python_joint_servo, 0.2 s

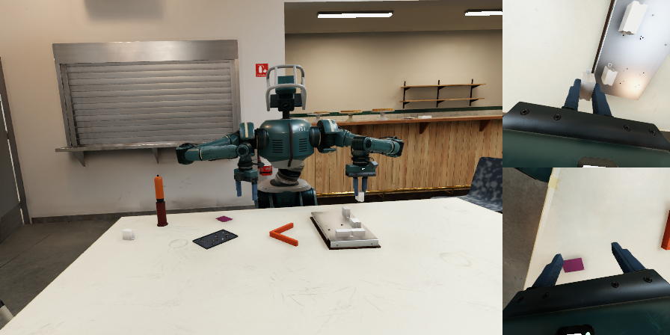R joints 66 69 -70 141 -98 94 -60, 291 -235 108, 0 1 -100, 76 65 0, 90. L joints 72 56 -69 115 -97 99 54, 413 236 128, 0 0 -100, -6 -100 0, 21. Torso joints 326. Base. Camera 1567 -292 467, -98 6 -18, 7 100 -4
right.servo_j([1.149, 1.201, -1.226, 2.457, -1.703, 1.649, -1.045])
right.gripper.move(0.090)
left.servo_j([1.259, 0.969, -1.211, 2.007, -1.694, 1.732, 0.936])
left.gripper.move(0.021)
torso.move(0.326)
base.move(0.000, 0.000, 0.000)

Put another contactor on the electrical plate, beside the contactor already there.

right.servo_j([1.149, 1.200, -1.226, 2.456, -1.703, 1.650, -1.045])
left.servo_j([1.259, 0.969, -1.211, 2.005, -1.694, 1.732, 0.936])
left.gripper.move(0.011)
base.move(0.000, -0.029, 0.000)
